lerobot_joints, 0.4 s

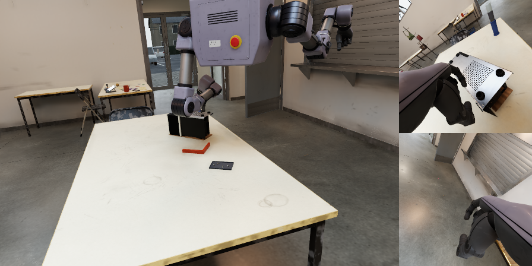R joints 64 7 62 6 -90 -2, 729 -331 495, 0 1 -100, 100 -1 0, 20, tips 15 22 108, 23 71 109, 5 43 74, -11 40 66, -27 37 59. L joints -21 3 122 -33 -90 71, 294 381 190, 0 0 -100, -30 -95 0, 20, tips 15 -22 108, 23 -70 110, 5 -44 74, -11 -40 66, -27 -37 59. Torso joints 589. Base. Camera -1005 -466 591, 79 52 -33, 53 -85 -7
{"right_j1.pos": 64.4, "right_j2.pos": 6.8, "right_j3.pos": 62.2, "right_j4.pos": 6.0, "right_j5.pos": -89.7, "right_j6.pos": -2.4, "right_grip.pos": 21, "right_thumb_x.pos": 15.2, "right_thumb_y.pos": 22.3, "right_thumb_z.pos": 107.8, "right_index_x.pos": 23.1, "right_index_y.pos": 70.8, "right_index_z.pos": 109.5, "right_middle_x.pos": 5.0, "right_middle_y.pos": 43.4, "right_middle_z.pos": 73.8, "right_ring_x.pos": -11.3, "right_ring_y.pos": 40.3, "right_ring_z.pos": 65.7, "right_little_x.pos": -27.0, "right_little_y.pos": 37.4, "right_little_z.pos": 59.5, "left_j1.pos": -21.1, "left_j2.pos": 3.1, "left_j3.pos": 122.1, "left_j4.pos": -32.5, "left_j5.pos": -89.6, "left_j6.pos": 71.0, "left_grip.pos": 21, "left_thumb_x.pos": 15.4, "left_thumb_y.pos": -21.6, "left_thumb_z.pos": 108.2, "left_index_x.pos": 23.0, "left_index_y.pos": -70.5, "left_index_z.pos": 109.7, "left_middle_x.pos": 5.0, "left_middle_y.pos": -43.6, "left_middle_z.pos": 74.0, "left_ring_x.pos": -11.3, "left_ring_y.pos": -39.7, "left_ring_z.pos": 65.6, "left_little_x.pos": -27.0, "left_little_y.pos": -37.4, "left_little_z.pos": 59.2, "t1.pos": 589.3, "forward.pos": 0.0, "left.pos": 0.0, "turn_left.pos": 0.0}

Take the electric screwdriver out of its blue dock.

{"right_j1.pos": 64.4, "right_j2.pos": 6.8, "right_j3.pos": 62.2, "right_j4.pos": 6.0, "right_j5.pos": -89.7, "right_j6.pos": -2.4, "right_grip.pos": 21, "right_thumb_x.pos": 15.1, "right_thumb_y.pos": 22.2, "right_thumb_z.pos": 107.8, "right_index_x.pos": 23.1, "right_index_y.pos": 70.8, "right_index_z.pos": 109.4, "right_middle_x.pos": 5.0, "right_middle_y.pos": 43.4, "right_middle_z.pos": 73.9, "right_ring_x.pos": -11.5, "right_ring_y.pos": 40.3, "right_ring_z.pos": 65.8, "right_little_x.pos": -27.2, "right_little_y.pos": 37.3, "right_little_z.pos": 59.6, "left_j1.pos": -21.4, "left_j2.pos": 3.4, "left_j3.pos": 122.6, "left_j4.pos": -32.3, "left_j5.pos": -89.9, "left_j6.pos": 71.0, "left_grip.pos": 21, "left_thumb_x.pos": 15.4, "left_thumb_y.pos": -22.4, "left_thumb_z.pos": 108.2, "left_index_x.pos": 22.8, "left_index_y.pos": -70.2, "left_index_z.pos": 109.7, "left_middle_x.pos": 5.0, "left_middle_y.pos": -43.6, "left_middle_z.pos": 73.8, "left_ring_x.pos": -11.5, "left_ring_y.pos": -39.7, "left_ring_z.pos": 65.7, "left_little_x.pos": -27.3, "left_little_y.pos": -37.3, "left_little_z.pos": 59.3, "t1.pos": 589.3, "forward.pos": 0.0, "left.pos": 0.0, "turn_left.pos": 0.0}
